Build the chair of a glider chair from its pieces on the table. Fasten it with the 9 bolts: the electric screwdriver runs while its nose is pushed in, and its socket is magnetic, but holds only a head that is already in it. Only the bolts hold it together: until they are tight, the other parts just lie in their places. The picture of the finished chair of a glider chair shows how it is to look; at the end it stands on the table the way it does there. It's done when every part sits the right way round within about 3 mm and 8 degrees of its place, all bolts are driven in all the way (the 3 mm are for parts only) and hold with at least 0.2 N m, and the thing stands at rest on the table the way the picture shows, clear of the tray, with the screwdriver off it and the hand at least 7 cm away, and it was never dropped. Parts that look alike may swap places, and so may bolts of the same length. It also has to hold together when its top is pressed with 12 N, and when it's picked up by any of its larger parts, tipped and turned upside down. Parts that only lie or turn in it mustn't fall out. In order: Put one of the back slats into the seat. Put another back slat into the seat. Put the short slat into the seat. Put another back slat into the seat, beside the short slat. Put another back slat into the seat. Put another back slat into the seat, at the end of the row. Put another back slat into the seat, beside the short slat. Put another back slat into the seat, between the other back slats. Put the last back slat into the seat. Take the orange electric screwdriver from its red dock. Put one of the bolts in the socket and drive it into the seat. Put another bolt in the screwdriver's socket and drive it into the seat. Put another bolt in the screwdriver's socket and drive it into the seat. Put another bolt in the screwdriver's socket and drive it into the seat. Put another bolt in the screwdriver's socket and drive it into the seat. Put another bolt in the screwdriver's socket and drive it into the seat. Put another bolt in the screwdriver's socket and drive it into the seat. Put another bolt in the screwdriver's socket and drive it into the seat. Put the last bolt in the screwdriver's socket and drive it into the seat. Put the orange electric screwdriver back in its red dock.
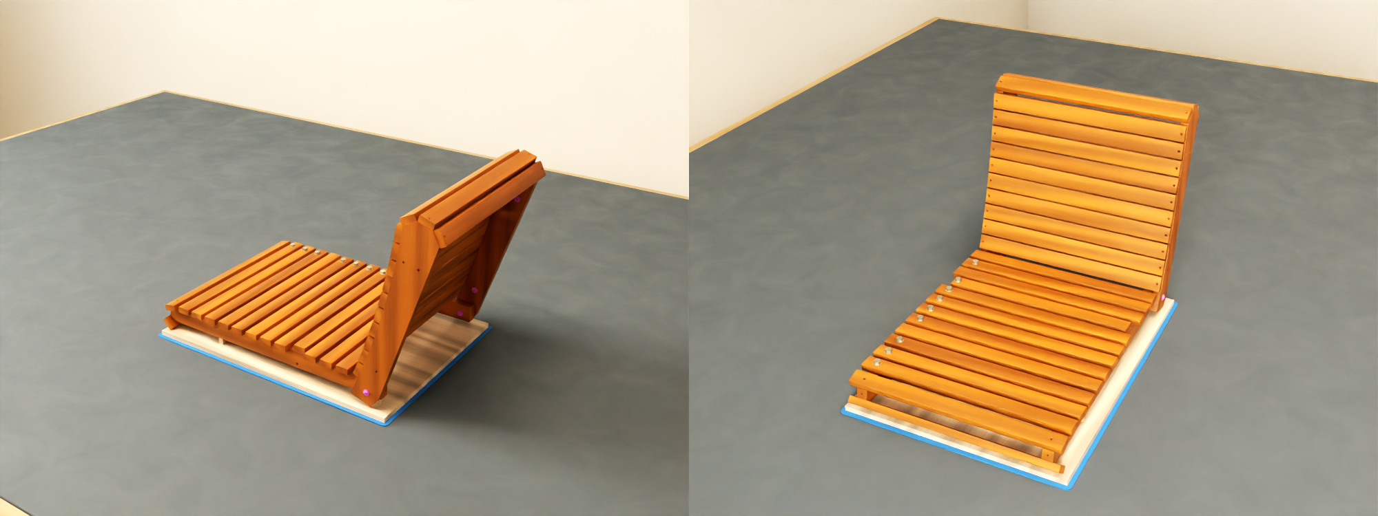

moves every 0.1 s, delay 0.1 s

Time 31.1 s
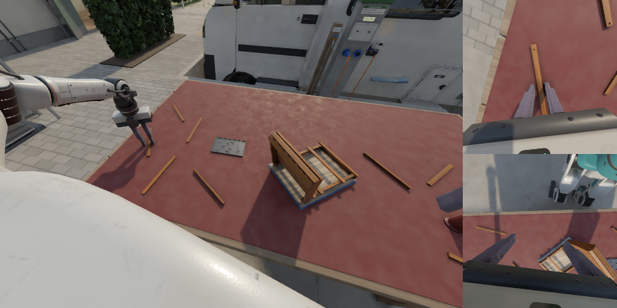C550 R598561268499600499409500542128e609484194 L400633378500600500596500528027e389536310 E525550

L501504500
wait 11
L500502500
L500500500
L500498500
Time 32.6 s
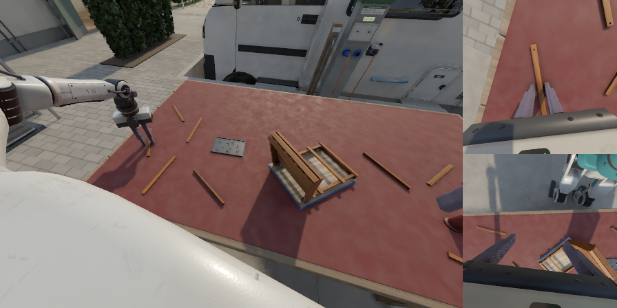C550 R598561268499600499409500542128e609484194 L400633378500600500596500528027e390536310 E525550

L500497501
L500497500
hold
L500500500
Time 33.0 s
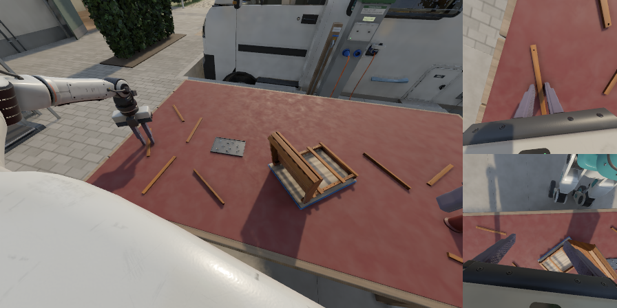C550 R598561268499600499409500542128e609484194 L400632378500600500596500528027e389535310 E525550

hold
hold
hold
L500500500500500500483
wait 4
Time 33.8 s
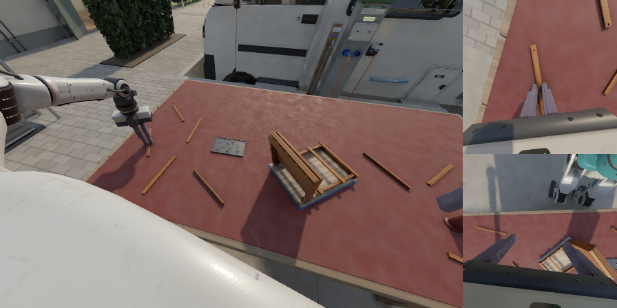C550 R598561268499600499409500542128e609484194 L400632378500600500596500528013e389536310 E525550

hold
L500500500500500500497
L500500500500500500505
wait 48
L500499500
L500498500
L502494500500502500500
L505489500500505500500
L511483500500511500500
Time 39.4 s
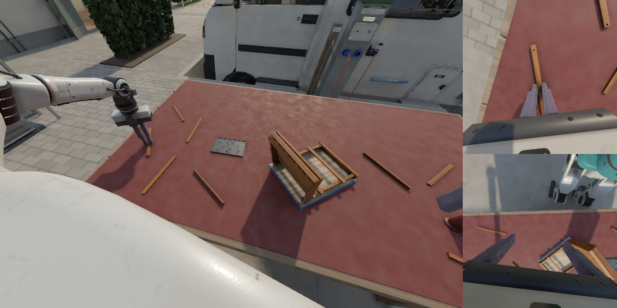C550 R598561268499600499409500542128e609484194 L400631378500600500596500527013e389535309 E525550

L520478500500518500500
L527477499500524500500
L531479499499528500500e505490504
Re500500500 L534481499499530500500
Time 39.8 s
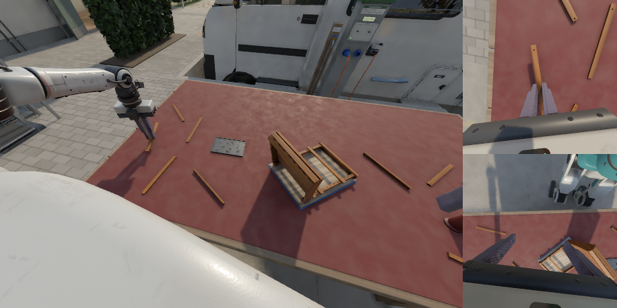C550 R598561268499600499409500542128e609484194 L408623378500600501600500502013e388533309 E525550

L537483498500530500500e509491507
L537484498500530500500
L538483499500530500500
L535487498499528500500
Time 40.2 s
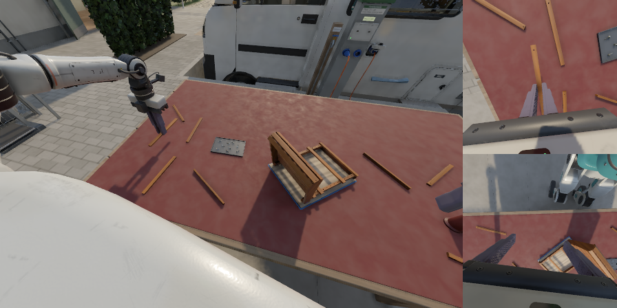C550 R598561268499600499409500542128e609484194 L424615378500600500591500458013e392529312 E525550

L532488499499524499500
L525491499500519499500
L517495499500512500500
L509497500500506500500
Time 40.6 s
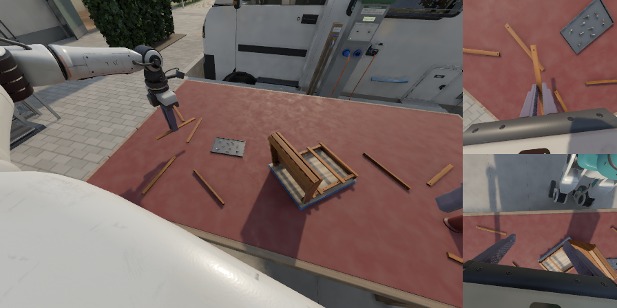C550 R598561268499600499409500542128e609484194 L437610377500600500569500428013e397527315 E525550

hold
hold
hold
hold
hold
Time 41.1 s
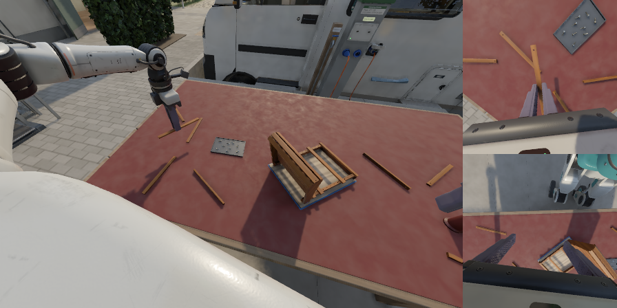C550 R598561268499600499409500542128e609484194 L440609377500600500565500424013e398527316 E525550

hold
R501500498 L502500501500501500500 B500500494
R503500494500502500500 L509500503500502500500 B500500483
R506500487500504500500 L520500505500503500500 B500500470
R508501482500504500500 L528499507500505501500 B500500458
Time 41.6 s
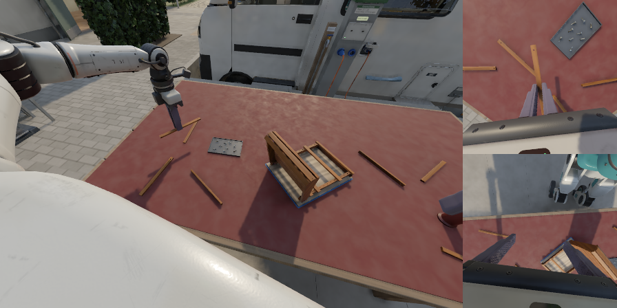C550 R599561266499600499410500544128e610485194 L443609378500600500564500423013e399527316 E525550

R509500481500505500500 L530499507501505501500 B500500448
R508500481500505500500 L528500506501505500500 B500500440
R506500483500504500500 L524500506501504499500 B500500433
R505500486499503500500 L521499505500503500500 B500500428
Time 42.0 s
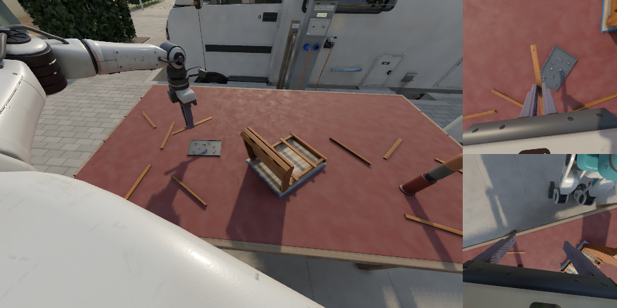C550 R602561258499600500413499550128e612489187 L455609381500600500558500419013e406527320 E525550

R505500489499503500500 L517500503500503500500 B500500425
R503500491 L512500502 B500500423
R501500494500501500500 L507499501501501500500 B500500424
R500500498 L502499500 B500500428
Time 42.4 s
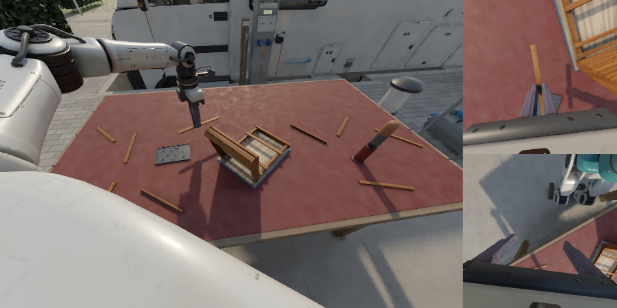C550 R604561253499600500415499553128e613493182 L461609382500600500555500417013e412527322 E525550

R499500503 L496500500 B500500433
R498499507499499499500 L489500499500499499500 B500500440
R496499511499497499500 L484500498500497499500e487497495 B500500449
R494500514500496500500 L480500496500496499500 B500500459
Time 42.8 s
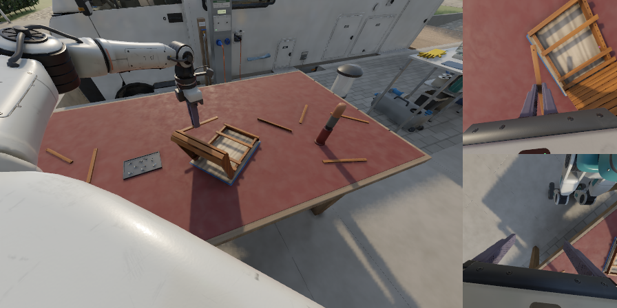C550 R603561255499600499415500552128e612492182 L458609382500600500556500417013e412527323 E525550

R494500516500496500500 L477501495500496500500 B500500470
R493500518500495500500 L473501494500495500500 B500500482
R491500520500495500500 L470500493500495500500
R491500519500495500500 L471500492499495500500
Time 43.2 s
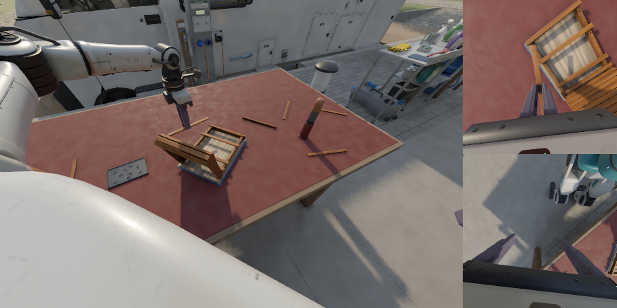C550 R600562262499600499411500546128e611488187 L448610380500600500562500421013e405527320 E525550

R493500514500496500500 L478500493499496500500
R497500508501498500500 L488500496
R499500504 L495500498
hold
